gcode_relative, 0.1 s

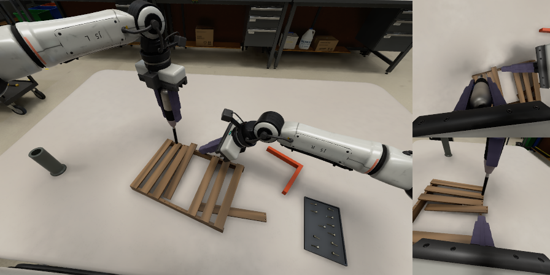R 510 59 41, 22 65 -72, 95 -31 1, 0. L 548 165 160, 2 -5 -100, -40 -91 3, 36. Base. Head 6 48. Camera 148 9 512, 67 7 -74, 11 -99 0

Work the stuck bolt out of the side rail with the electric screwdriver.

T2 G91 G1 X-0.1 Y-0.6 Z-0.1 A0.4 B-0.1 C-0.4 S0.5
